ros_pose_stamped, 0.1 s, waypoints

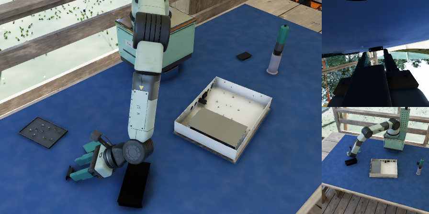R 264 -558 28, -62 -61 -50, 70 -71 0, 46. Camera 876 -760 830, -55 49 -68, 67 74 0
pose: {position: {x: 0.2639, y: -0.5577, z: 0.0280}, orientation: {x: 0.801, y: 0.326, z: -0.464, w: 0.190}}
gripper: {position: 0.0461}

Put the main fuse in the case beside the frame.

pose: {position: {x: 0.2519, y: -0.5711, z: 0.0200}, orientation: {x: 0.801, y: 0.332, z: -0.460, w: 0.191}}
